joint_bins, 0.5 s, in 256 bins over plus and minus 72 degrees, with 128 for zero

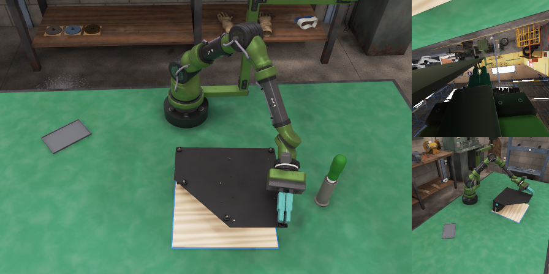R joints -49 41 -16 96 -115 47 -53, 565 230 159, 93 -19 -32, 21 98 0, 6. Camera 1041 -29 1005, -67 7 -74, 8 100 3

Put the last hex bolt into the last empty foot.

128 129 128 128 126 128 130 0
